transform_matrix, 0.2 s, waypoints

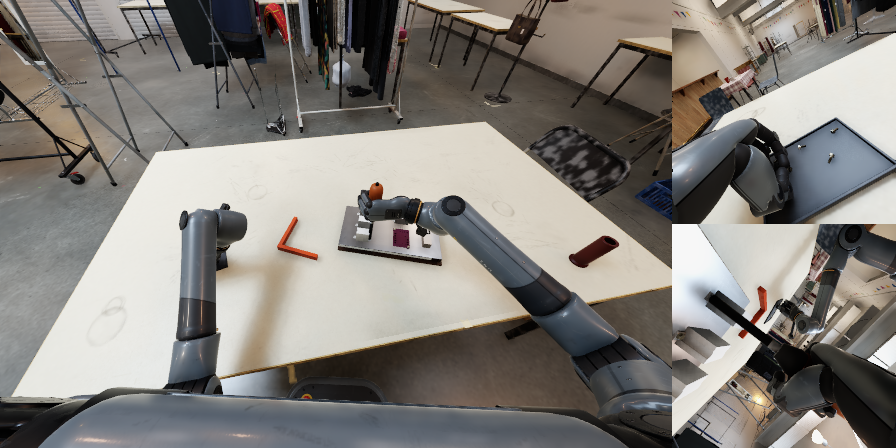R 597 -54 167, 86 50 -6, -50 86 -3, 0, tips 38 58 105, 24 37 69, 6 36 69, -13 33 63. L 449 405 2, 12 16 -98, 46 -89 -9, 0, tips 18 -39 107, 24 -52 109, 6 -44 74, -13 -40 67. Base. Camera 126 3 601, 64 2 -77, 4 -100 0
right matrix: -0.041 -0.503 0.864 0.597 -0.056 0.864 0.500 -0.054 -0.998 -0.028 -0.063 0.167; gripper: 0.000; thumb: 0.038 0.058 0.105; index: 0.024 0.037 0.069; middle: 0.006 0.036 0.069; ring: -0.013 0.033 0.063
left matrix: 0.882 0.457 0.116 0.449 0.438 -0.885 0.157 0.405 0.175 -0.088 -0.981 0.002; gripper: 0.000; thumb: 0.018 -0.039 0.107; index: 0.024 -0.052 0.109; middle: 0.006 -0.044 0.074; ring: -0.013 -0.040 0.067
base: 0.000 0.000 0.000

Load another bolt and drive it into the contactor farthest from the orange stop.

right matrix: -0.031 -0.501 0.865 0.597 -0.050 0.865 0.500 -0.054 -0.998 -0.027 -0.052 0.163; thumb: 0.037 0.060 0.104; index: 0.023 0.046 0.056; middle: 0.008 0.045 0.058; ring: -0.012 0.044 0.055
left matrix: 0.882 0.457 0.116 0.450 0.438 -0.885 0.157 0.405 0.174 -0.088 -0.981 0.001; thumb: 0.018 -0.040 0.106; index: 0.024 -0.049 0.107; middle: 0.006 -0.044 0.071; ring: -0.013 -0.040 0.064
